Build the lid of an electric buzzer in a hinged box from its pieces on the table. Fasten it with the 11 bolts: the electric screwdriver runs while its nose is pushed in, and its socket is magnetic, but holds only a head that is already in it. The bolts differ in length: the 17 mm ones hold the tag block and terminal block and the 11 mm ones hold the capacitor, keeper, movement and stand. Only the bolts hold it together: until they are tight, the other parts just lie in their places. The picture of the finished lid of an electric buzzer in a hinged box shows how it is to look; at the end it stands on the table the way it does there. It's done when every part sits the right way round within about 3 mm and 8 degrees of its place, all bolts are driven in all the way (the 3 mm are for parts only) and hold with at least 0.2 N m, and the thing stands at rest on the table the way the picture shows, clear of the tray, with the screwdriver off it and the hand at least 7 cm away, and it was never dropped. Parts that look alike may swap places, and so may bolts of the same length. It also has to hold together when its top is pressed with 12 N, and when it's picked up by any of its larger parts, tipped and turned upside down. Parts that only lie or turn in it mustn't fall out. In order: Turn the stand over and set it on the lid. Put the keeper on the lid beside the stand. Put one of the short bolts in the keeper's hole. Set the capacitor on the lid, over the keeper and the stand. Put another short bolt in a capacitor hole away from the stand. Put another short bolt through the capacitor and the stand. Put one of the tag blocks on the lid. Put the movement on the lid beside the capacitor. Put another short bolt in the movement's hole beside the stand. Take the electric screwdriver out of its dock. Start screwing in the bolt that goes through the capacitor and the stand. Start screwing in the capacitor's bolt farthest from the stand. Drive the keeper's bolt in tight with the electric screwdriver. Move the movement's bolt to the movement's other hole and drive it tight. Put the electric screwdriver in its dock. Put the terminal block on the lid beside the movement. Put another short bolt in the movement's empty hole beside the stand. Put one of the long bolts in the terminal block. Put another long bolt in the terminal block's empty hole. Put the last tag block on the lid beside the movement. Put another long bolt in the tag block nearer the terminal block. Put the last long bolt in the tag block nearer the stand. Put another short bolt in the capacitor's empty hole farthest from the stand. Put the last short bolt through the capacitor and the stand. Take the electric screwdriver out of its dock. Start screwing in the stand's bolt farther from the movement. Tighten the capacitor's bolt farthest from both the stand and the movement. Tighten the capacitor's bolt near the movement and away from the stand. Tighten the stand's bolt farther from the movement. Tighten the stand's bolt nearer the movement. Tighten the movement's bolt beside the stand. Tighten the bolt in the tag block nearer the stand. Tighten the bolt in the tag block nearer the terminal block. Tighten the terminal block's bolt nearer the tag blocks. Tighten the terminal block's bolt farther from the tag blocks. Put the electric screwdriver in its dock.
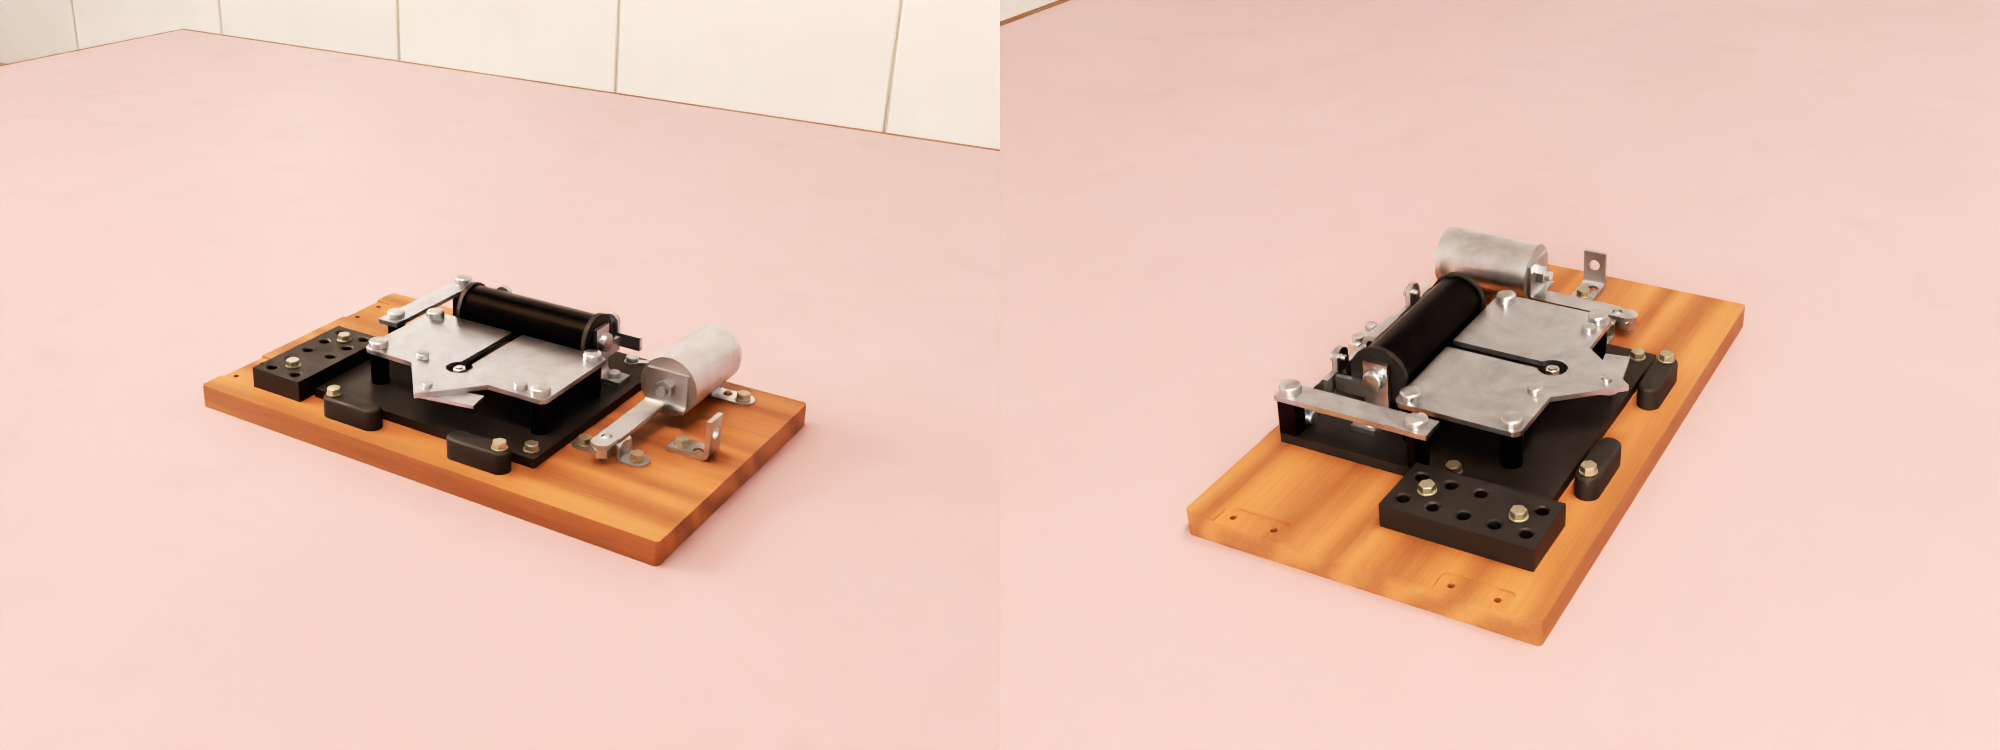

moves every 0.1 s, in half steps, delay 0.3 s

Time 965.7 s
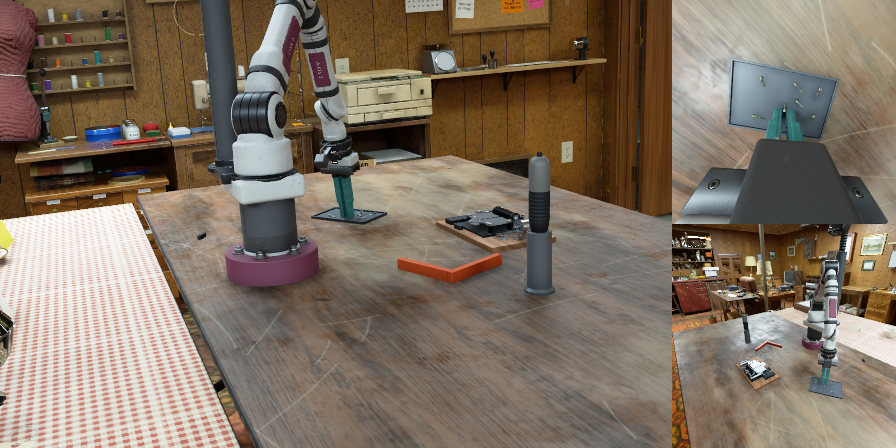C515 R500613698509599513585499447006

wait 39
R500498500
R500492500
R503476498501502502500
R506458495502506506500
R516454488505514511500
R525456479509524516500
R527464473510528520500
